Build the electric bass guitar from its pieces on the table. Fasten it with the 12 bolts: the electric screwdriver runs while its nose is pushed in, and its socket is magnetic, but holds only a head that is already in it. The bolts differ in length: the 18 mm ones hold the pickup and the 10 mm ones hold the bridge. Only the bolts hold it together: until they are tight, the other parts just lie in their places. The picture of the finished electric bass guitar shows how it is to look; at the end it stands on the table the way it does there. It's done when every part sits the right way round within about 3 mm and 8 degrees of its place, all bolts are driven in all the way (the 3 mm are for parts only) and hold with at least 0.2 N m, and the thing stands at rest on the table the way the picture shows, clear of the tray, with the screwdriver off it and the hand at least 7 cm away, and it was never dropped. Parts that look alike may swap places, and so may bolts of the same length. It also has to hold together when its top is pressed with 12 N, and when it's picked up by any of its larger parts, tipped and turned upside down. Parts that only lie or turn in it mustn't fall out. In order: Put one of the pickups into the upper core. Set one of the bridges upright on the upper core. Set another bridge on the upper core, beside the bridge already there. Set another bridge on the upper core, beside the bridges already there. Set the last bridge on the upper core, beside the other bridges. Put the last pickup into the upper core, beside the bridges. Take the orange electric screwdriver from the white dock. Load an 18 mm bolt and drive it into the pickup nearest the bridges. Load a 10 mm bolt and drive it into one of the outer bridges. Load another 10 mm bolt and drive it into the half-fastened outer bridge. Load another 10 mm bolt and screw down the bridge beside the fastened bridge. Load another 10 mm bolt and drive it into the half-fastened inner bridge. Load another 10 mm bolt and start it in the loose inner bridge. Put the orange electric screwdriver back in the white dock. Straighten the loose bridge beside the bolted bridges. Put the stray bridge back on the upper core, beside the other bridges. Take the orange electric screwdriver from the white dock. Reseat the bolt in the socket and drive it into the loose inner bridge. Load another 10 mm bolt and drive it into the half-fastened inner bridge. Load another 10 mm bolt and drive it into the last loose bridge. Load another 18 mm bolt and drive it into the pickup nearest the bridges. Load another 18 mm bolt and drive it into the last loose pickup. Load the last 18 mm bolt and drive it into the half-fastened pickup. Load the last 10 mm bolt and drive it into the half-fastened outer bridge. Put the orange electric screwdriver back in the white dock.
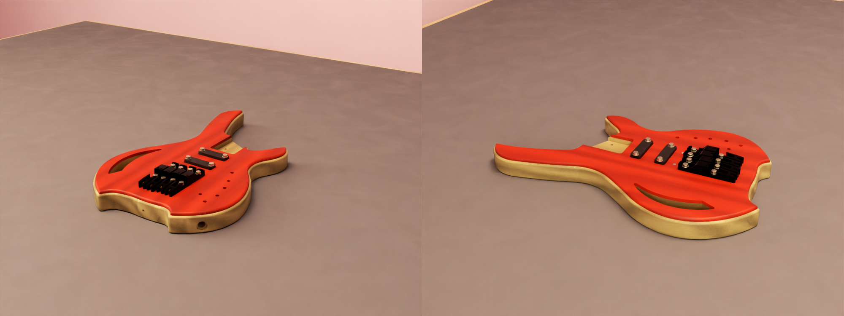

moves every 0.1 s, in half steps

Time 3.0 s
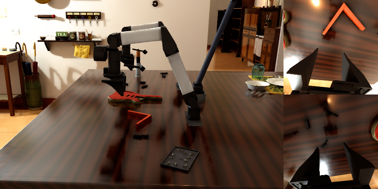C517 R488603721499600499496499400075 L482602572499600501498501400075

hold
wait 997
R500502500499510502479
R499504502498526503500
R502510508495550504500
R506514516492576504500
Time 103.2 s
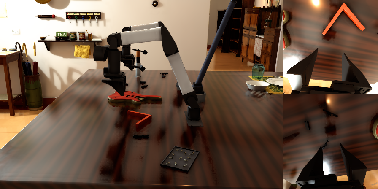C517 R488604721500600499492499400054 L482602572499600501498501400075

R512520525492596504500
R517526531492610502500
R519528535492616502500
R520530538490620500500
R520530538490620500500
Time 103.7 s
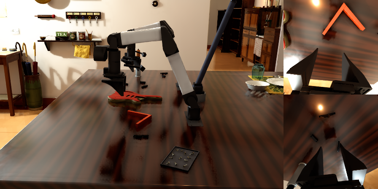C517 R495609729500600496435497424054 L482602572499600501498501400075

R519532540490620500500
R517532539491620499500
R518532541491618499500
R518532541493612500500
R517532539493604500500
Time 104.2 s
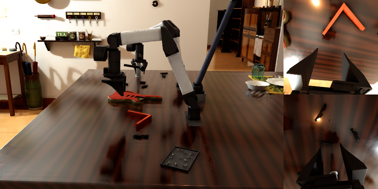C517 R502615737499600491401498483054 L482602572499600501498501400075

R516534533494584498500
R513538524494560498500
R508536513496538499500
R501530506
R493522503
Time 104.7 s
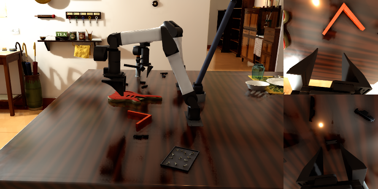C517 R507622741500599488402502520054 L482602572499600501498501400075

hold
hold
R492502502
hold
hold
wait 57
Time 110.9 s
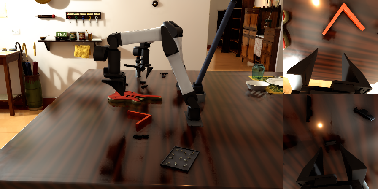C517 R506624741498599489402501522054 L482602572499600501498501400075

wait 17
R496502499
R494506501
R494512501
R494520501
R494524501
R497524501
R497522501
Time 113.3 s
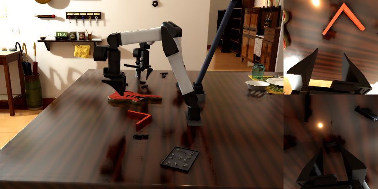C517 R506627741499599488402501522054 L482602572499600501498501400075

R497516501
R497510501
hold
hold
hold
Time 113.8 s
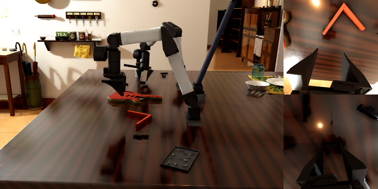C517 R507629741498599488403501522054 L482602572499600501498501400075

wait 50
R497504498
R497506498
R497508498
R497510498
R495508497
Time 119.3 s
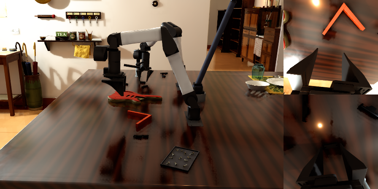C517 R507630741498599488402501522054 L482602572499600501498501400075

R495506497499502502493
hold
R497504498499502502493
R497502498
R497502498500500500493
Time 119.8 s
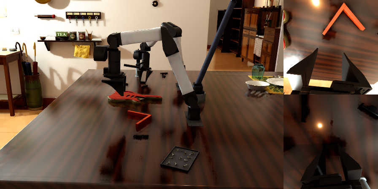C517 R506630741498599489403500522038 L482602572499600501498501400075

hold
R498502499500500500493
R498502499
R498500499
R499492497
R502484497
R509470494499490497500
R514460487501476496500
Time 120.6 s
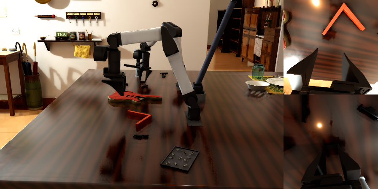C517 R506629741497599489402500522038 L482602572499600501498501400075

R513458475504452498500
R510462461507428497500
R508476447508406498500
R503488439510390500500
R500494437510382500500
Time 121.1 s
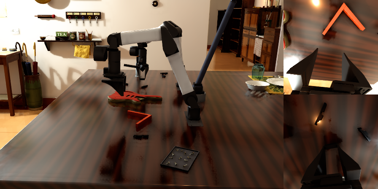C517 R505623733500600492401499483038 L482602572499600501497501400075

R497496437510380500500
R494496438510380500500
R494498438510380500500
R494498435510378500500
R493496437511378498500
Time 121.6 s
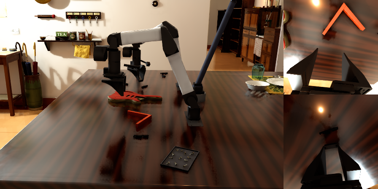C517 R503622719502600499437500422038 L482602572499600501498501400075

R493492437511378498500
R492492438511380498500
R490492437512380496500
R486492436512378496500
R480490438512378496500
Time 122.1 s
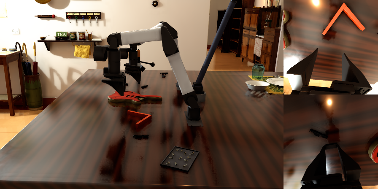C517 R500621704500600505504505400038 L482602572499600501498501400075

R477488438513378495500
R476490437515378496500
R477492435516378494500
R479492432518378495500
R477492428518378495500
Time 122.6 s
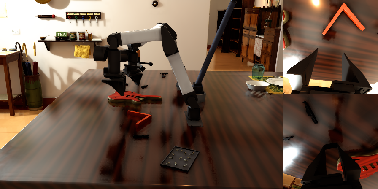C517 R496619689495599510569511428038 L482602572499600501498501400075

R476490425518376495500
R476490422518376495500
R477490421521376495500
R478490416522376496500
R478490412522376496500
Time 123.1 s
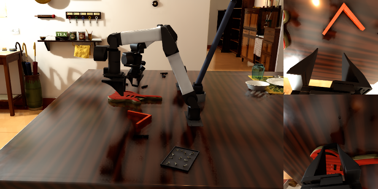C517 R493618672488599512599513492038 L482602572499600501498501400075

R478488409524376497500
R480490406524376497500
R482492403526376498500
R486494398524376500500
R487494396525380503500
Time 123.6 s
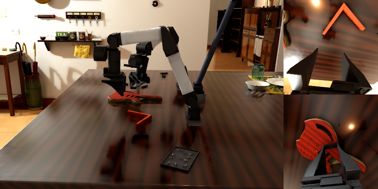C517 R491616653480597512580509560038 L482602572499600501498501400075

R490494398521392505500
R491500408518408505500
R495512433514434505500
R498524460510458502500
R498526482
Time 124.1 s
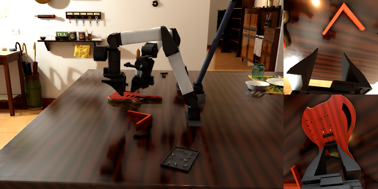C517 R491617639474596509540503592038 L482602572499600501498501400075

R496524492
hold
R493508495501496503500
hold
hold
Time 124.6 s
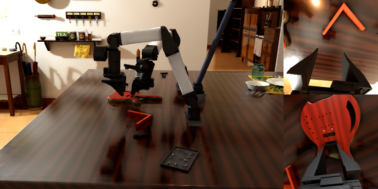C517 R491620638473596509536501593038 L482602572499600501498501400075

hold
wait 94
R497502501501498498500
R498504503501498496500
R497506505500498493500
R495510504500500490500
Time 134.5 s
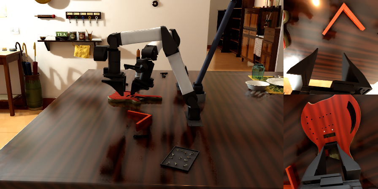C517 R490620638474596509536501593038 L482602572499600501498501400075

R496510502498500492500
R496510499
R498510499
R498510499
R499508497499498497500
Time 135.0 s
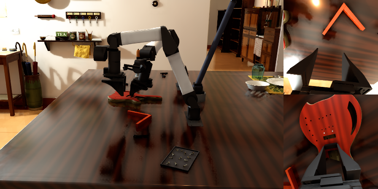C517 R489621639477597508537501593038 L482602572499600501498501400075

R501506498
hold
hold
R499504497
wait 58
R502504494
R503504492
R504506491
R503508492
R502512494
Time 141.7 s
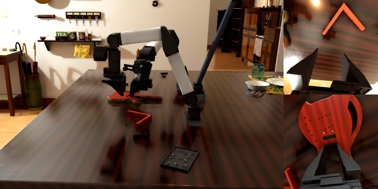C517 R490622638477597508536500593038 L482602572499600501498501400075

R502512494
R502512497
R504508498
R506504499
R508498498
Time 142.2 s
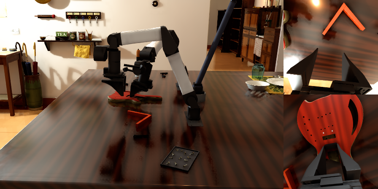C517 R490623638477597509536500593038 L482602572499600501498501400075

R510498500
R512500501
R512500501
hold
hold
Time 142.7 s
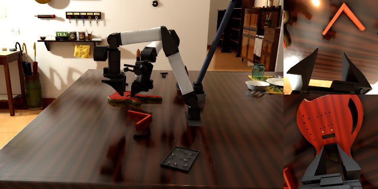C517 R491623638476597508535501594038 L482602572499600501498501400075

R504500501
R503504502
R501508503
R501510503
R501510498
hold
hold
R501506498
hold
hold
R502506497
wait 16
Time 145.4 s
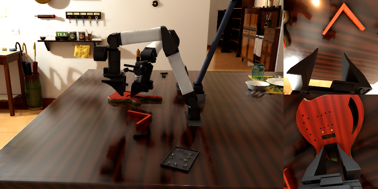C517 R490624638477597508536501593038 L482602572499600501498501400075

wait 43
R504506501499500494500
R508510503501498491500
R510512502502498487500
R512516504503498485500
R512518504501498484500
R510518502501498484500
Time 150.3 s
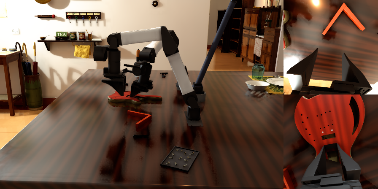C517 R490625638480598508535499594038 L482602572499600501498501400075

R508514503
R506514502500500490500
R504510501500500493500
R503508499501500496514
R503506499499500497510
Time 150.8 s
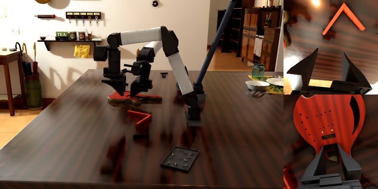C517 R490625639483598508535498594040 L482602572499600501498501400075

hold
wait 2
R504504498
R506500502
R507490505
R507478505
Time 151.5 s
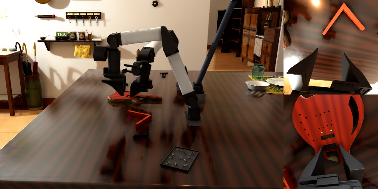C517 R491624639483598508535498594048 L482602572499600501498501400075

R503472502
R501472498
hold
R502490501
hold
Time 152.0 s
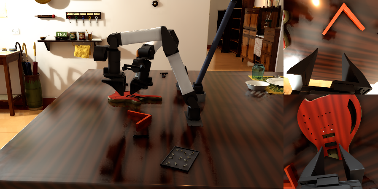C517 R490621639483598508535499594048 L482602572499600501498501400075

hold
hold
hold
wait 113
R503500502499502497527
R508496513498516496500
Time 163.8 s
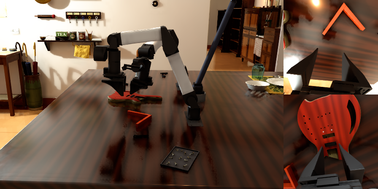C517 R490620639483598508535499594052 L482602572499600501498501400075

R512490528495536494500
R516482550491564492500
R519474571488588489500
R525472588488604489500
R530474597487614486500
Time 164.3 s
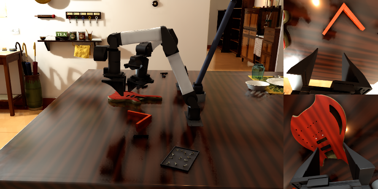C517 R491618647489599508563501578075 L482602572499600501498501400075

R535476597487620486500
R536478596489622485500
R536480588490622486500
R534482584491622484500
R536486581494622484500
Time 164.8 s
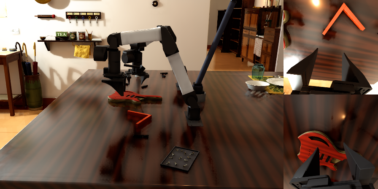C517 R493614663499600505596500527075 L482602572499600501498501400075

R537488579495622482500
R538492575496620481500
R538496572498620479500
R537500569502620477500
R537504567503618475500
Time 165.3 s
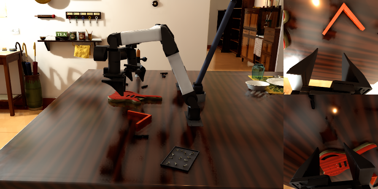C517 R498613681512599499587489452075 L482602572499600501498501400075

R536506564504618473500
R536506561507616473500
R533510557509616470500
R533514554509616465500
R530516555511614464500
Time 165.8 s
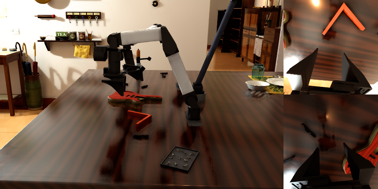C517 R502615694523597492541483411075 L482602572499600501498501400075

R530518555511614459500
R528518554512612458500
R525518551512610458500
R522520549511602459500
R516524543511590464500
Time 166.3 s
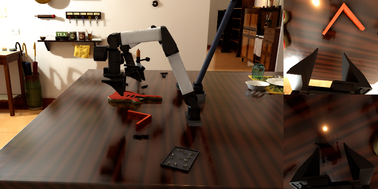C517 R507620708536590477467489406075 L482602572499600501498501400075

R510530534508570471500
R507534525504548481500
R501534513502528490500
R495528504
R491520499
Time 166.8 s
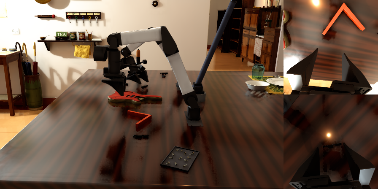C517 R510625714540586469439499420075 L482602572499600501498501400075

hold
R495508497499504502500
hold
hold
hold
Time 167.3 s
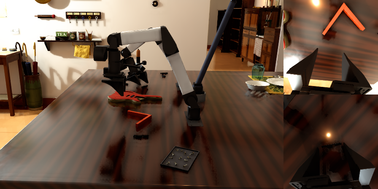C517 R509626713539586468439499421075 L482602572499600501498501400075

hold
hold
hold
R497502498
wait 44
R496508495
R497512493
R497520493
R496524495
R495524497
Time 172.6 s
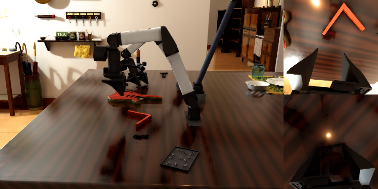C517 R509628713540586468438499421075 L482602572499600501498501400075

R495524497
R497518498
R498514496
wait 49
R498508496
R498504496
R495500497
hold
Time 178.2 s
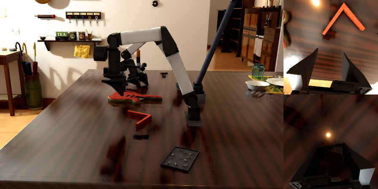C517 R509630713539586468438499421075 L482602572499600501498501400075

R495500497500502500496
hold
R497500498500502500496
hold
R499500497498502499496
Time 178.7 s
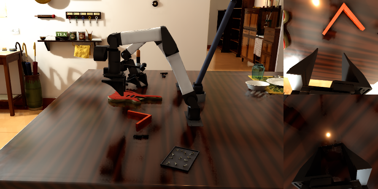C517 R509630713539587468438499421067 L482602572499600501498501400075

hold
R499502497498500499496
hold
R499498497
R501488496
R504478498506502499500
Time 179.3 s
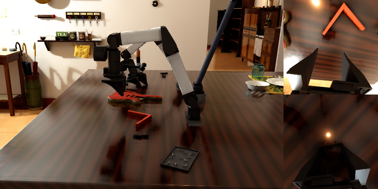C517 R509630713539587468438499421063 L482602572499600501498501400075

R509468501519504494500
R509462501542506492500
R504466498569510495506
R497472491591512505500
R486484485607518521500
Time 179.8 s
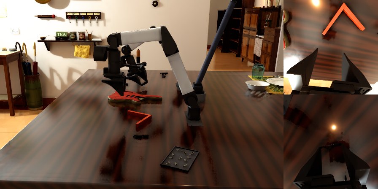C517 R509624710538592493438519424063 L482602572499600501498501400075

R476492478612522541500
R468498476609524561500
R457498470602526581500
R449496465589524596500
R446494458574522607500
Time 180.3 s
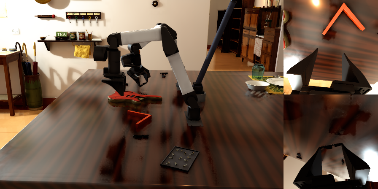C517 R507623700507589546425535443063 L482602572499600501498501400075

R450496453556516612500
R460498453541510606500
R476504461527502584500
R486510471515498559500
R489514485
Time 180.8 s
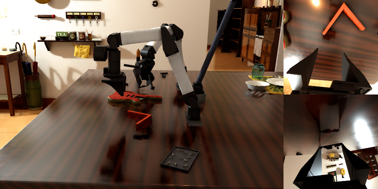C517 R506625692468570563415509447062 L482602572499600501498501400075

R489512495
R487508498
hold
hold
hold
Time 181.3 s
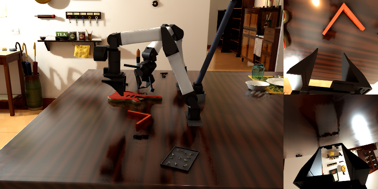C517 R505626691464568564415504448062 L482602572499600501498501400075

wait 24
R494500498
R491502496
R492508497
R494514498
R496516502
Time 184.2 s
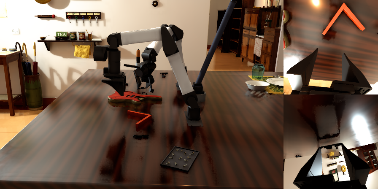C517 R505628691464568564415504448062 L482602572499600501498501400075

R498518503
hold
R497508501501500506515
hold
hold
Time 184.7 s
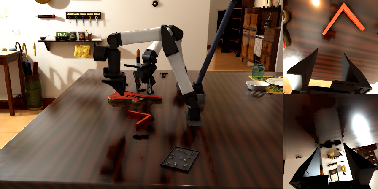C517 R505630691464568564415504448075 L482602572499600501498501400075

R494502501
hold
R499496504
R506488509
R506472509
R503456507
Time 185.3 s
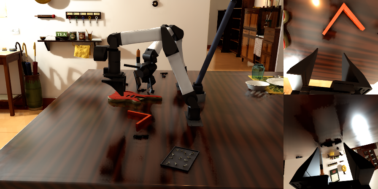C517 R505628692463568563415502448075 L482602572499600501498501400075

R499450504
R496452502
R498464503
hold
hold
